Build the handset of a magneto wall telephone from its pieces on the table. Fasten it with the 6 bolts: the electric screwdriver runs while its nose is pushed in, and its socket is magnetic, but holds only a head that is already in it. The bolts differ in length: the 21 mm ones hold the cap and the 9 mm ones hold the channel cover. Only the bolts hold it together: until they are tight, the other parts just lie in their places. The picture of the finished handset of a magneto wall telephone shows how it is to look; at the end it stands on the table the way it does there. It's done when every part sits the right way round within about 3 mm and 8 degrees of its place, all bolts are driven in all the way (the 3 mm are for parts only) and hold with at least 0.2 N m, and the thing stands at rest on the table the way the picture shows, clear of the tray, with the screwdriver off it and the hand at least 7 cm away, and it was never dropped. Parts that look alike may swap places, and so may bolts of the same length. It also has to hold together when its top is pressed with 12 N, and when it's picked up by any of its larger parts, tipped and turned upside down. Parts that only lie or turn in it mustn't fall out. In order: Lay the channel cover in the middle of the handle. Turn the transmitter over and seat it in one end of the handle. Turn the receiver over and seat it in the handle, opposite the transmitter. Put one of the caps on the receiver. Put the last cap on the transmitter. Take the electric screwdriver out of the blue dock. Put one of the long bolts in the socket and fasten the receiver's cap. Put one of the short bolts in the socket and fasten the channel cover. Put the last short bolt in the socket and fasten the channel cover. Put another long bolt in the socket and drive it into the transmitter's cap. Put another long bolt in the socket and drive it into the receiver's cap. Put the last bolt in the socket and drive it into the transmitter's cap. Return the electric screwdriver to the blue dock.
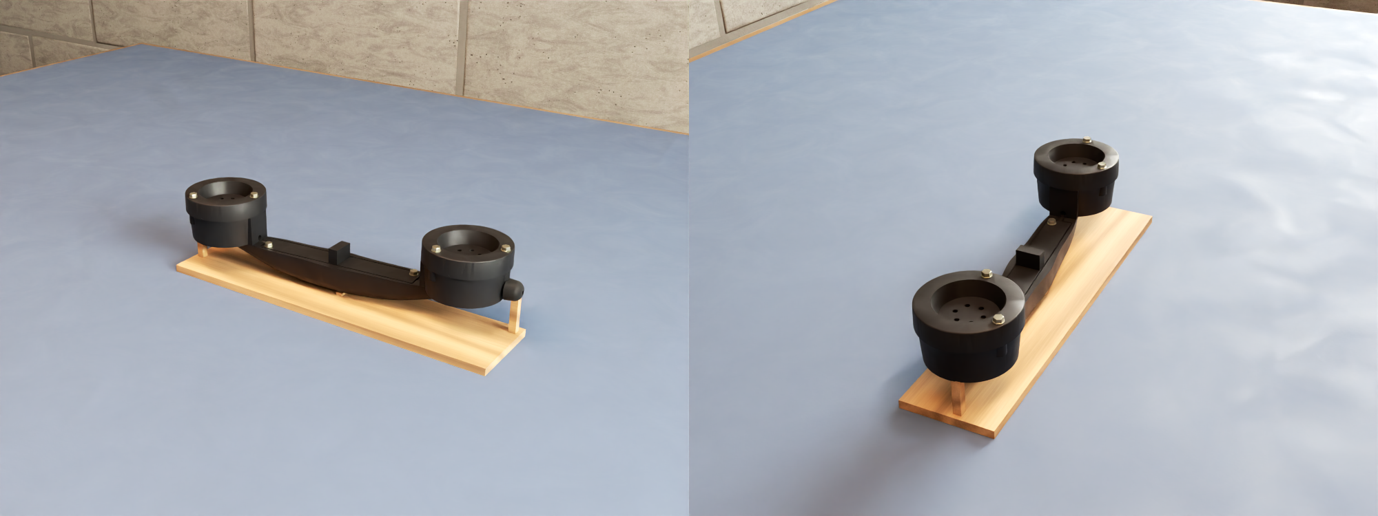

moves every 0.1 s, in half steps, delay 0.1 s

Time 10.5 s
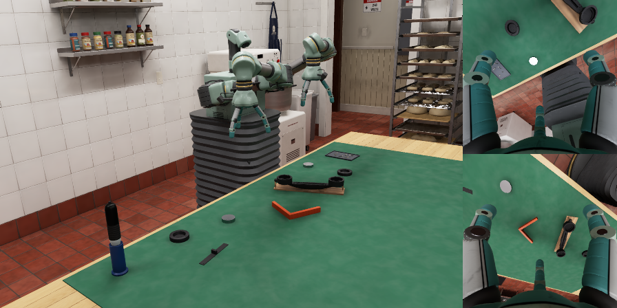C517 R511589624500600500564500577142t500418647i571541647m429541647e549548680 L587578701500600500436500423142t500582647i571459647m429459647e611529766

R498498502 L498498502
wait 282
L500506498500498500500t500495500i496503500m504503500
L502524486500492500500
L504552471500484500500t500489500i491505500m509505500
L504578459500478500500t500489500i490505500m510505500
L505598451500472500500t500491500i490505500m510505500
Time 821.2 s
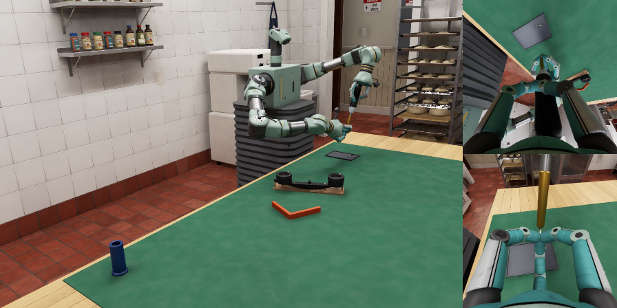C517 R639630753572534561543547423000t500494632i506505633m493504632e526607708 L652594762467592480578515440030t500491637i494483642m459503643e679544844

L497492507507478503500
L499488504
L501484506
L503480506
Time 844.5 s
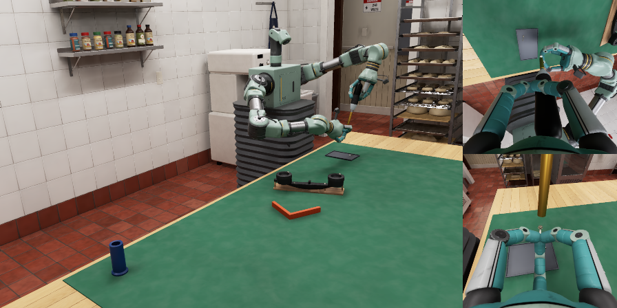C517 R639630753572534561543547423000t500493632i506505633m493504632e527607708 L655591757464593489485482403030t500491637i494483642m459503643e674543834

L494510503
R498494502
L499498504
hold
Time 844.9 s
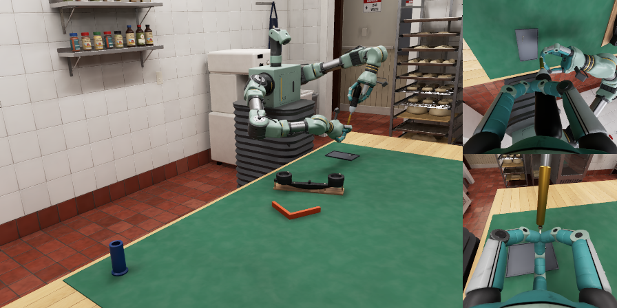C517 R639630753572534561543547423000t500493632i506505633m493504632e527607708 L655593757464593489485482403030t500491637i494483642m459503643e674545834

hold
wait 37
L498498502
hold
L496500503
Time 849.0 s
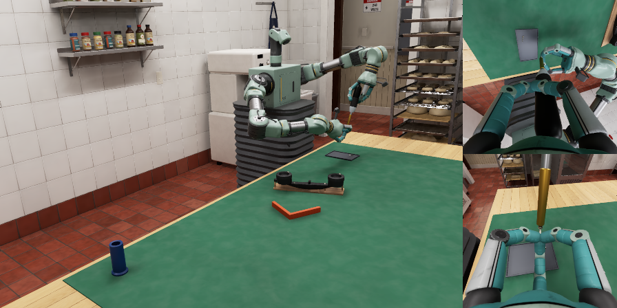C517 R639630753572534561543547423000t500493632i506505633m493504632e526607708 L655594757464593489485482403030t500491637i494483642m459503643e674545834

L496500503
L496500503
hold
hold
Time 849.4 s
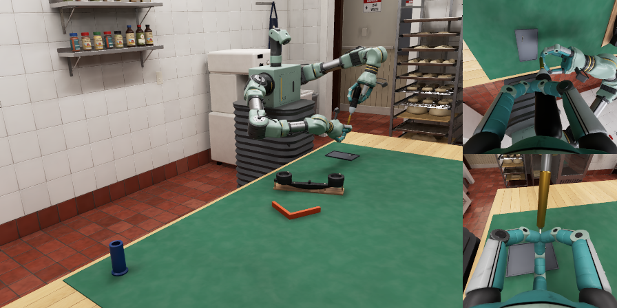C517 R639630753572534561543547423000t500493632i506505633m493504632e526607708 L654594757464593489485482403030t500491637i494483642m459503643e674545834

hold
hold
hold
hold
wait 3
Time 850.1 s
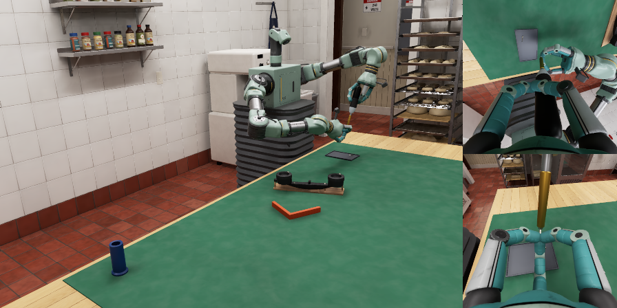C517 R639630753572534561543547423000t500493632i506505633m493504632e526607708 L654594757464593489485482403030t500491637i494483642m459503643e674545834

hold
L498496502500508498500
L498494500495518497500
L497492496491530495500
L497490496489538495500
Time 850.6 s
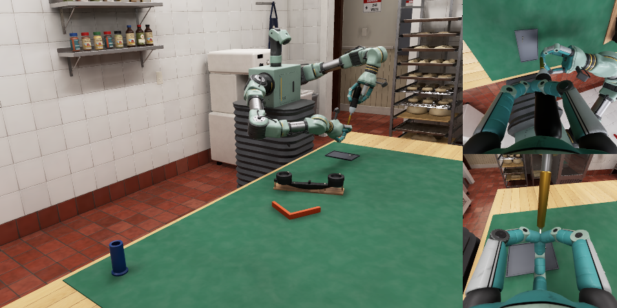C517 R639630753572534561543547423000t500493632i506505633m493504632e526607708 L654594756465593490479481404030t500491637i494483642m459503643e674545833

L495492495487544496500
R499498504 L493496497487546494500
L492498497485546494500
L492496499487544494500
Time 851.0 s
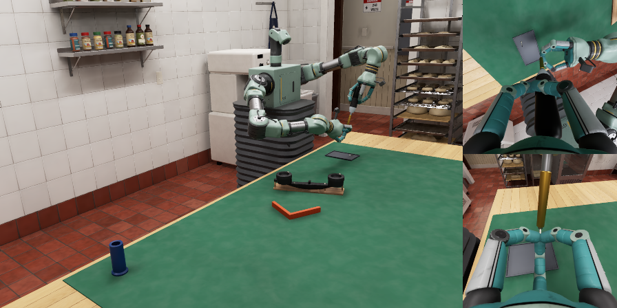C517 R639630753572534561543547423000t500493632i506505633m493504632e526607708 L654594755465593492455476414030t500491637i494483642m459503643e672544831

L496494501492526497500
L501494504500498500500
L505496507509472505500
L506498511513458506500
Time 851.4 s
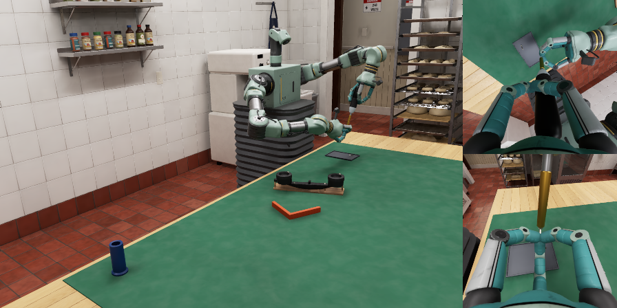C517 R639630753572534561543547423000t500493632i506505633m493504632e526607708 L653593754466594492445473421030t500491637i494483642m459503643e671544829

L506498511513454506500
L504500512513454506500
L502498512513454506500
L500498512513454506500
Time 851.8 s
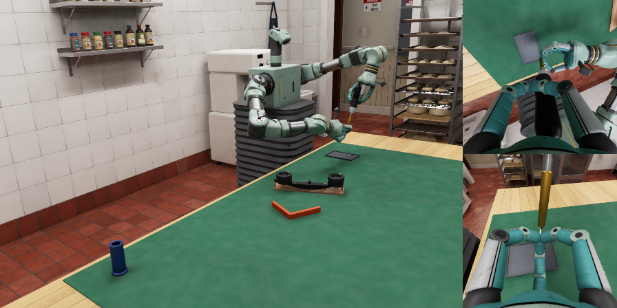C517 R639630753572534561543547423000t500493632i506505633m493504632e526607708 L654594756465593490468479408030t500491637i494483642m459503643e673545831

L500498512513454506500
L502498512513456506500
L502498512513456508500
L502496512513456506500
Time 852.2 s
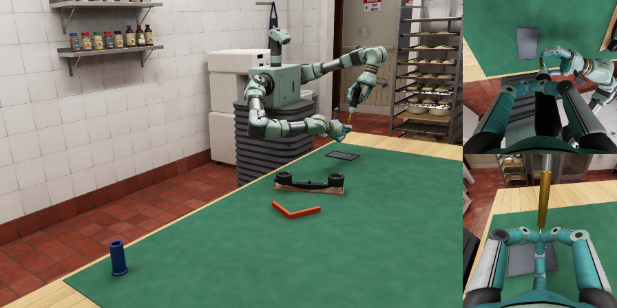C517 R639630753572534561543547423000t500493632i506505633m493504632e526607708 L654594757464593488495486401030t500491637i494483642m459503643e674545834

L500496512513454506500
L496496515513454506500
L496496515513454506500
L498496514513456506500
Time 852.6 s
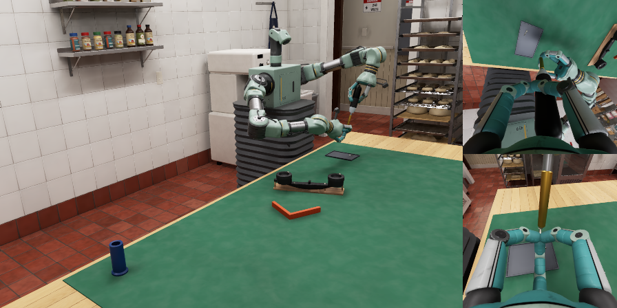C517 R639630753572534561543547423000t500493632i506505633m493504632e526607708 L654594758464592486521494402030t500491637i494483642m459503643e676545837

L498496512513456508500
L498496512513454508500e503494510
L495496511513454508500
L496494513513454506500
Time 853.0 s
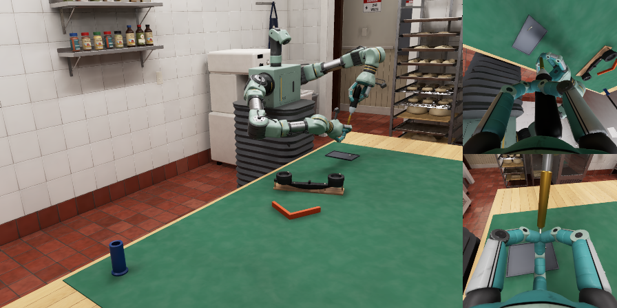C517 R639630753572534561543547423000t500493632i506505633m493504632e526607708 L654594760464592484546503411030t500491637i494483642m459503643e677545839

L496494513513456506500
L496494513513456506500
L494496511513456506500
L493496509513454506500
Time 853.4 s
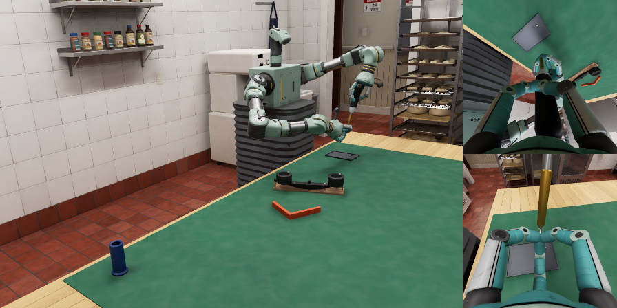C517 R639630753572534561543547423000t500493632i506505633m493504632e526607708 L653594761466592482567511427030t500491637i494483642m459503643e678544842

L491496509513454506500
L491494509513454506500
L491494509511464505500
L495492507507478503500
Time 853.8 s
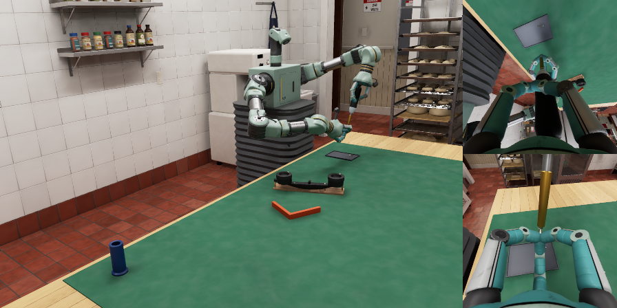C517 R639630753572534561543547423000t500493632i506505633m493504632e526607708 L652594762467593481584519448030t500491637i494483642m459503643e678543843

L499490506
L503486506
L507482507
L507476509
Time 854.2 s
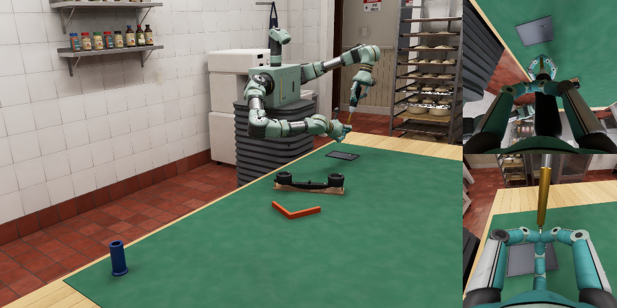C517 R639630753572534561543547423000t500493632i506505633m493504632e526607708 L652593763468593481587520454030t500491637i494483642m459503643e678542844

L505478507
hold
hold
R500498502
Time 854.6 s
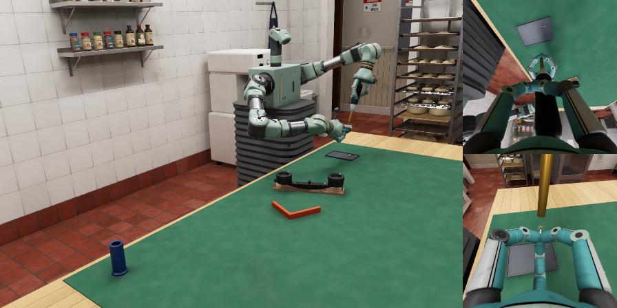C517 R639630753572534561543547423000t500493632i506505633m493504632e526607708 L653591763468593481586520454030t500491637i494483642m459503643e678541845

hold
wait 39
L501494504
L503486506
L505476507
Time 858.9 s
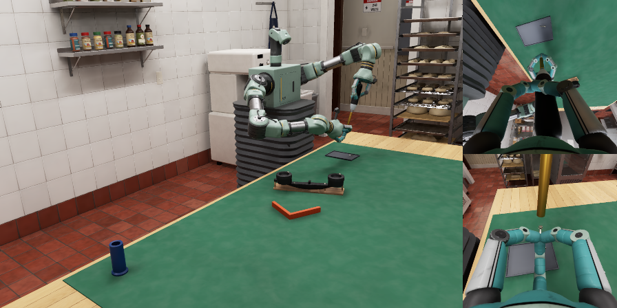C517 R639630753572534561543547423000t500493632i506505633m493504632e527607708 L653591763468593481586520454030t500491637i494483642m459503643e678541845

L507470509
L507472509
L505480507
hold
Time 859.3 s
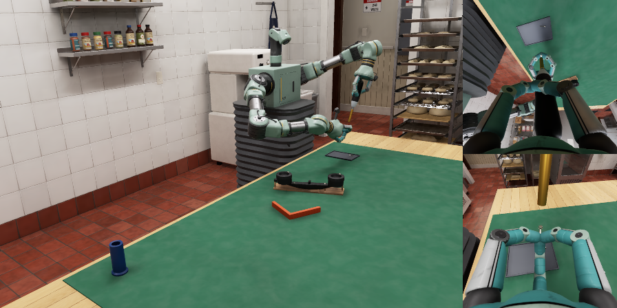C517 R639630753572534561543547423000t500493632i506505633m493504632e527607708 L655587764468593481586520454030t500491637i494483642m459503643e677539845

hold
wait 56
L496500501
L493510497
L489520494
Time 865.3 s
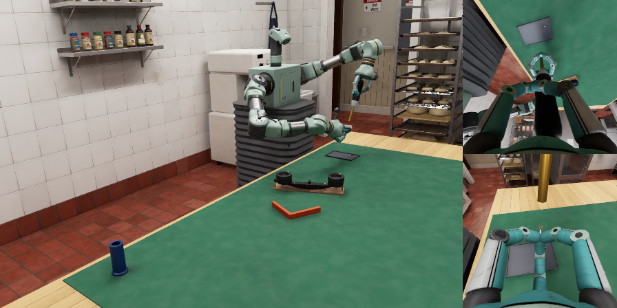C517 R639630753572534561543547423000t500493632i506505633m493504632e527607708 L655586764468593481586520454030t500491637i494483642m459503643e677538846

L485526494
L485524496
L486520498
L490514499
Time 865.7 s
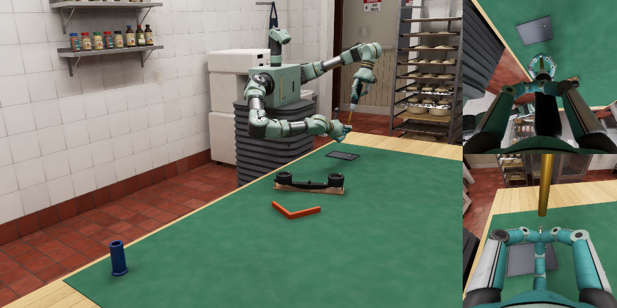C517 R639630753572534561543547423000t500493632i506505633m493504632e527607708 L653591762468593481586521454030t500491637i494483642m459503643e678541844

hold
hold
hold
hold
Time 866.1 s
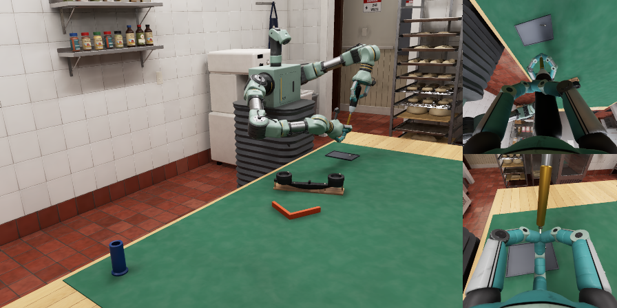C517 R639630753572534561543547423000t500493632i506505633m493504632e527607708 L652593762468593481586520454030t500491637i494483642m459503643e678542843

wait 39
L499498504
L501500504
L501502504
L500502502
L498500502
hold
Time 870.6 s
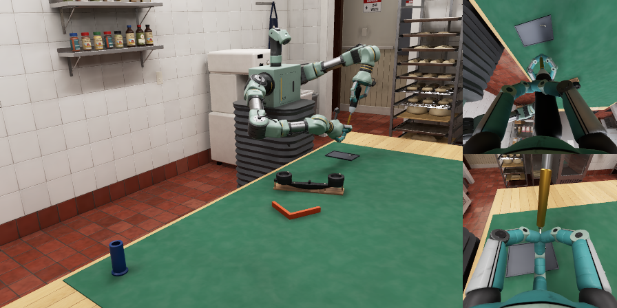C517 R639630753572534561543547423000t500493632i506505633m493504632e527607708 L652594762468593481586521454030t500491637i494483642m459503643e678542844

L498498502
hold
hold
hold
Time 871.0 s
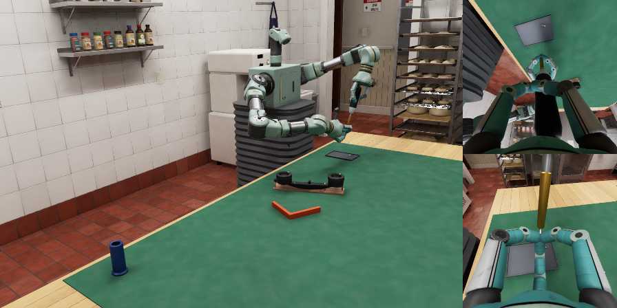C517 R639630753572534561543547423000t500493632i506505633m493504632e527607708 L652594762468593481586520454030t500491637i494483642m459503643e678543843

L499496504
hold
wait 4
L498496502500498500500
L497496505502490502500
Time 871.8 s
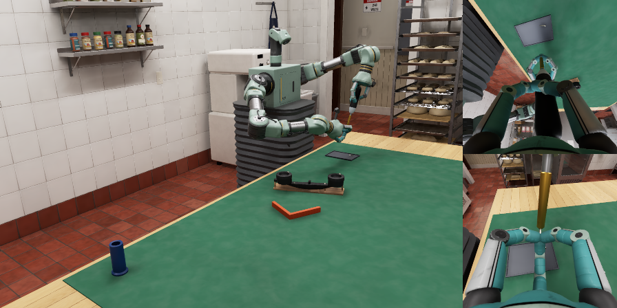C517 R639630753572534561543547423000t500493632i506505633m493504632e527607708 L652594762468593481586520454030t500491637i494483642m459503643e678543843

L495494505504478501500
L495494507508468503500
L493490507511460505500
L491492507513456506500
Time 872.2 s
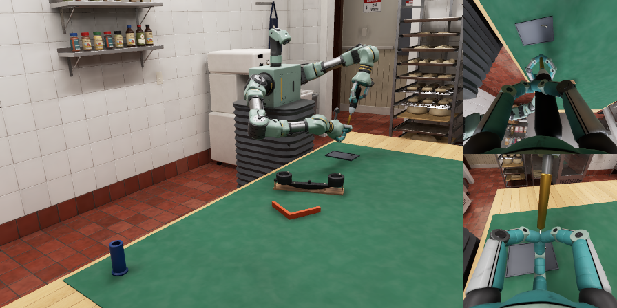C517 R639630753572534561543547423000t500493632i506505633m493504632e527607708 L651594762469593480590522463030t500491637i494483642m459503643e678542844

L489496508513454506500
Ri495497497 L489498506513454506500
L489496506511458506500
L495494505505482503500
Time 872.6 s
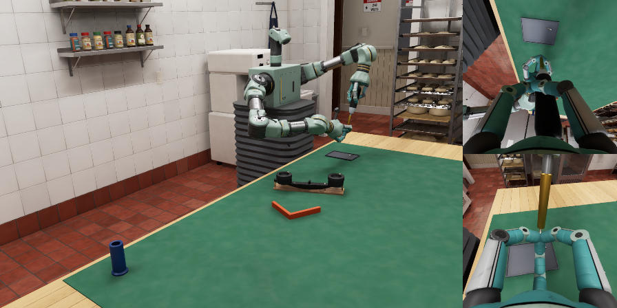C517 R639630753572534561543547423000t500493632i506505633m493504632e527607708 L650594763471594480596527490030t500491637i494483642m459503643e678541844

Ri495497496 L501492504496510501500
L507494503489534495500
L508496503487544496500
L508498501485546494500
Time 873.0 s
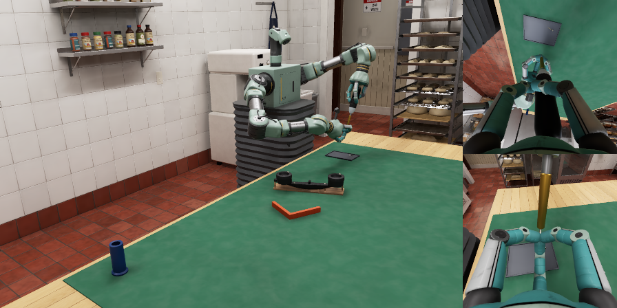C517 R639630753572534561543547423000t500493632i506505633m493504632e527607708 L649594763471593480596528492030t500491637i494483642m459503643e678541844

L508498499485546494500
L508498499485546494500
L508498497487546494500
L506498499487546494500
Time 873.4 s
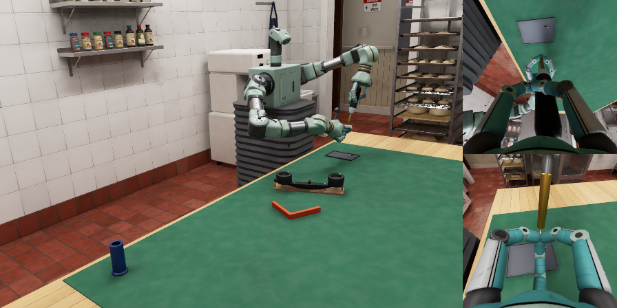C517 R639630753572534561543547423000t500493632i506505633m493504632e527607708 L651594762469593480591523465030t500491637i494483642m459503643e678542844

L506498497485544494500
L506496499485544494500
L506496497485544494500
R499496504 L506496497485546494500
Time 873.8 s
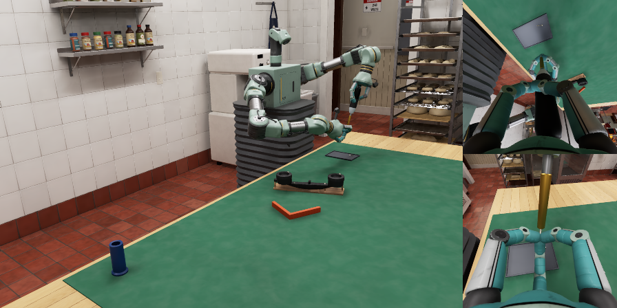C517 R639630753572534561543547423000t500493632i506505633m493504632e527607708 L652595761467593481579516441030t500491637i494483642m459503643e678544843

L505496495485546494500
L503496495485546494500
L503494495487546494500
L501494496487546494500
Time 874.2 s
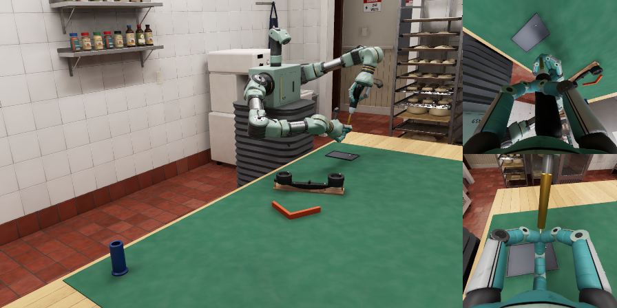C517 R639630753572534561543547423000t500493632i506505633m493504632e526607708 L653595760466592483561508421030t500491637i494483642m459503643e678544841

L501494496487544494500
L501496494485544496500
L501496494485544496500
L501496494485546496500
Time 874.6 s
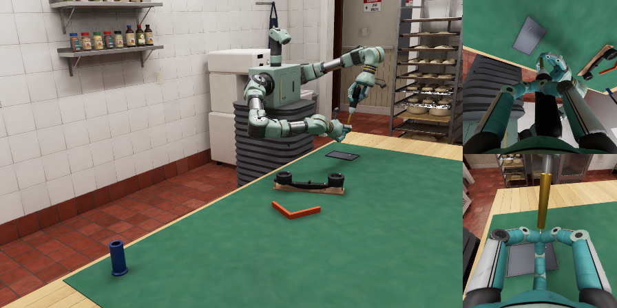C517 R639630753572534561543547423000t500493632i506505633m493504632e526607708 L654595759465592485538499407030t500491637i494483642m459503643e677545838

L501494494485546494500
L499494494485546494500
L497494494485544494500
L497494494487544494500
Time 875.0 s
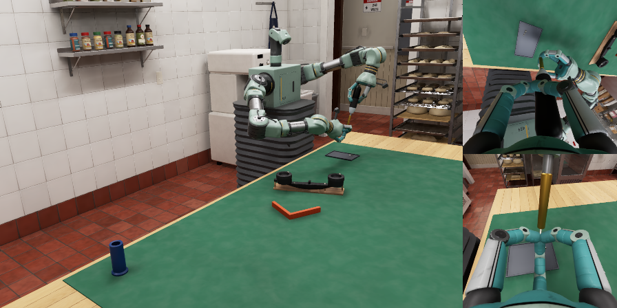C517 R639630753572534561543547423000t500493632i506505633m493504632e526607708 L654594757464592487512491401030t500491637i494483642m459503643e675545836

L499494494487544496500
L500492498492532497500
L500490500494518499500
L501486506
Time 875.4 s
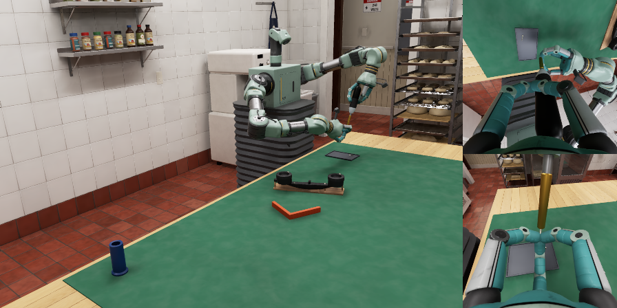C517 R639630753572534561543547423000t500493632i506505633m493504632e526607708 L654594756464593489487484402030t500491637i494483642m459503643e674545833

L503482508
L503478510
L503476508
L503480506
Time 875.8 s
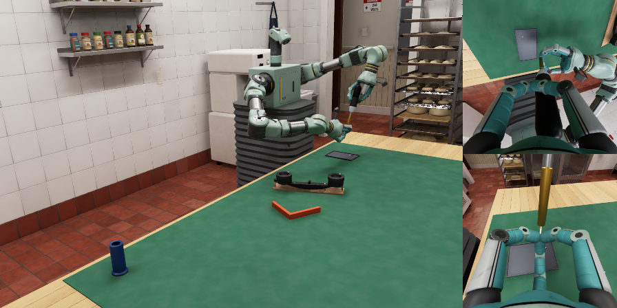C517 R639630753572534561543547423000t500493632i506505633m493504632e526607708 L654593756464593489484483403030t500491637i494483642m459503643e673544833

R500498502i496496496m504498497
Rt500505497i495495495m505497496
Ri494495495m506497496
R499496504
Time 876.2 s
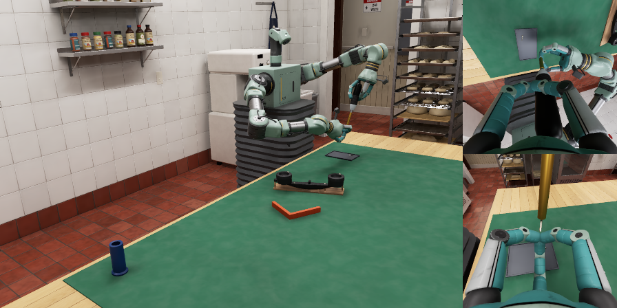C517 R639630753572534561543547423000t500494632i505504632m493504631e526607708 L655591756464593489484483403030t500491637i494483642m459503643e673543833

Rt500505497i493496495m506497496
hold
hold
hold
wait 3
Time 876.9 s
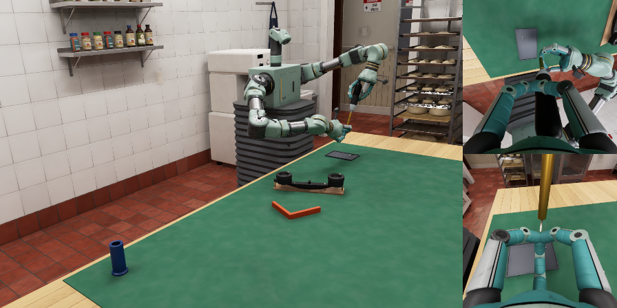C517 R639630753572534561543547423000t500494632i505503632m493504631e526607708 L655591756464593489484483403030t500491637i494483642m459503643e673543833

hold
hold
hold
hold
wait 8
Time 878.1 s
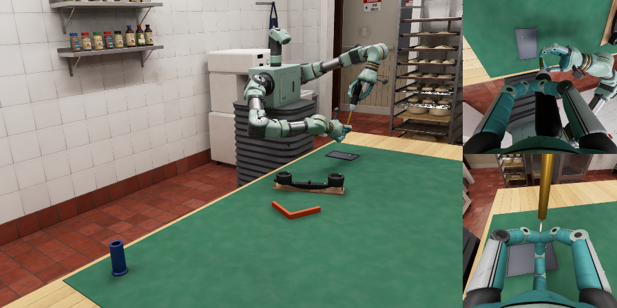C517 R639630753572534561543547423000t500494632i505503632m493504631e526607708 L655591756464593489484483403030t500491637i494483642m459503643e673543833

hold
hold
hold
hold
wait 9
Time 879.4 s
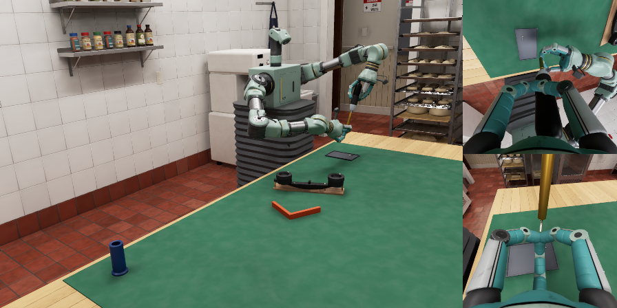C517 R639630753572534561543547423000t500494632i505503632m493504631e526607708 L655591756464593489484483403030t500491637i494483642m459503643e673543833

hold
hold
hold
hold
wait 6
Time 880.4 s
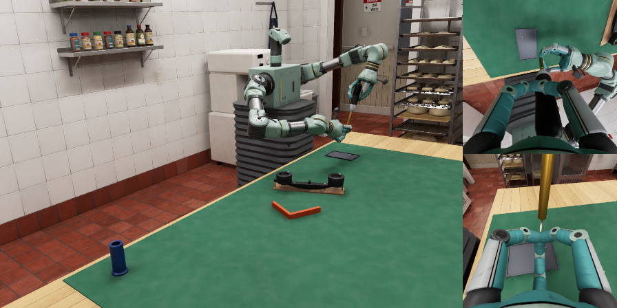C517 R639630753572534561543547423000t500494632i505503632m493504631e526607708 L655591756464593489484483403030t500491637i494483642m459503643e673543833

R498496500501502504500t500503498i496497497m504498498 L499492504
R486496488507508521500t500504497i494496495m506497496 L503478506499508496500
R474496471514516540500t500503498i496497497m504498498 L513464508499516490500
R459496455522526557500t500505497i494496495m506497496 L539462506497528482500
R452494448524532567500 L570474506499536478500
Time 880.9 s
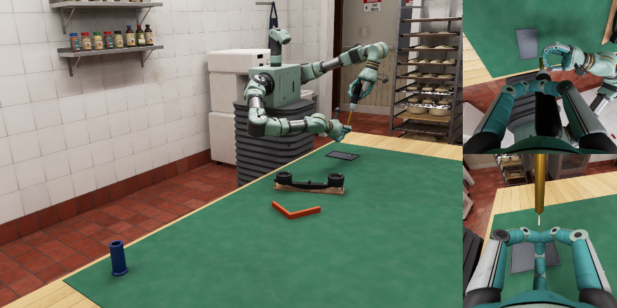C517 R637630751571539559535553423000t500494632i505503632m493504632e525603707 L655589757465593490481483403030t500491637i494483642m459503643e672541833

R450494447524538571500t500503498i496497497m504497498 L594498505501544476500
R450494447522542572500t500499499i500500499m501500499 L608516505503546475500
R450494449522546572500t500496500i503501500m498501501 L611528502503546475500
R448492451520550570500t500496500i504502500 L609530502503544477500
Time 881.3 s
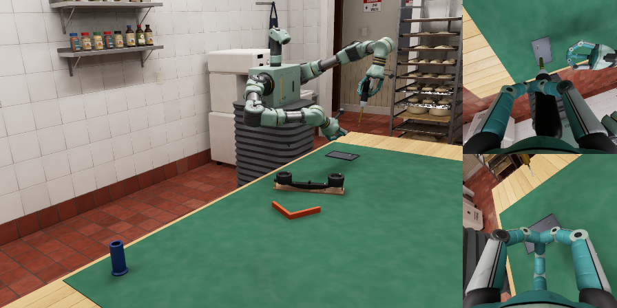C517 R629630741563557553496570429000t500494632i506503632m493504632e521591704 L669587757477597497457486411030t500491637i494483642m459503643e667538828

R447490453518554566500m498501501 L598528504505540479500
R447490455513556565500t500498500 L586524506505536481500
R447490455511558561500m499501500 L568516506506530485500
R448490459510556557500 L545510506503522490500e441574414
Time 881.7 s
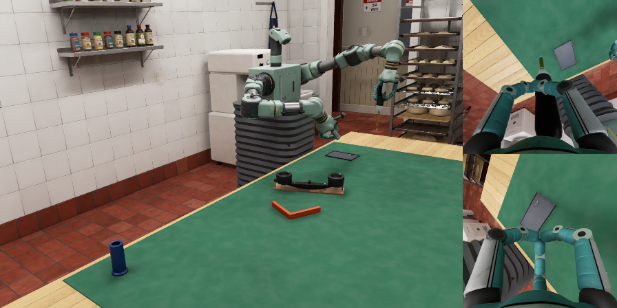C517 R620630733552574543449567446005t500490632i509505632m491505632e519582703 L687593757488599503436495423030t500491637i494483642m459503643e662543818

R461492469506542540500 Le450562432
R478494485503524522500
R492496497499508508500
R499496504 L495498511
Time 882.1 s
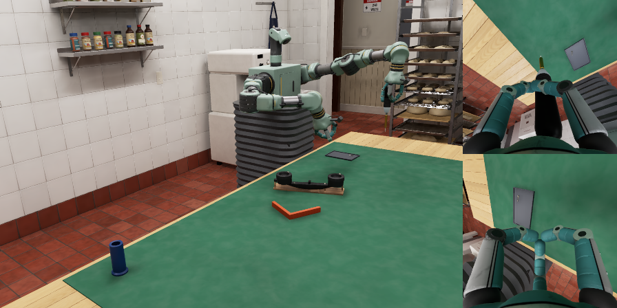C517 R612630726541584534422552466006t500489632i509505632m490506632e517576703 L694594756493600505429499430030t500491637i494483642m459503643e653552806

hold
hold
hold
hold
